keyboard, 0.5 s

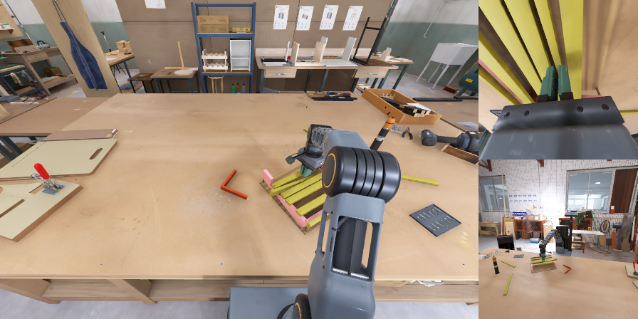R 287 523 536, -1 100 0, -50 0 87, 6. Base. Camera 1383, 0 65 76, 100 0 0

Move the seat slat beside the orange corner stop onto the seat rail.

> a61 r20 s37 k2 j4 z24
